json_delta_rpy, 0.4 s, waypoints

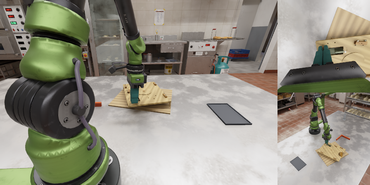R 316 -115 50, -1 6 -100, 98 22 1, 6. Camera -174 -122 314, 90 -2 -43, -3 -100 -1

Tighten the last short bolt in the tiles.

{"arm": {"position": {"x": -0.7, "y": -0.6, "z": -1.0}, "rotation": {"roll": -0.3, "pitch": 0.4, "yaw": -0.1}, "grip": 0.16}}
